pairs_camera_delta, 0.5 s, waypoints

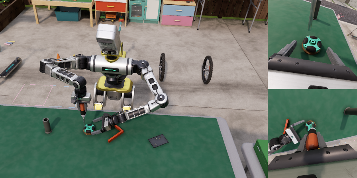R -319 126 1526, -5 78 62, -99 -9 4, 30. L -272 259 1664, -92 33 22, -3 -62 79, 104. Base. Camera 1286, 5 -78 -62

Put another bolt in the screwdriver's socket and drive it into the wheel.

R: position x=+0 y=-1 z=+0 grip=-30 | L: position x=+96 y=-33 z=-28 rotation rx=+21.9 ry=-4.9 rz=-11.4 grip=-14
